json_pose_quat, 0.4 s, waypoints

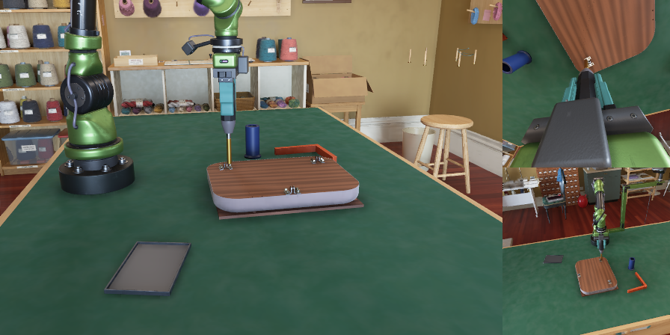R 311 -67 179, 0 0 -100, -25 -97 0, 32. Camera 200 -1078 375, 15 94 -32, 99 -16 -1
{"arm": {"position": [0.311, -0.067, 0.179], "rotation": [0.000, 0.992, -0.124, -0.002], "gripper": 0.032}}

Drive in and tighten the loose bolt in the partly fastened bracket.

{"arm": {"position": [0.311, -0.068, 0.179], "gripper": 0.001}}
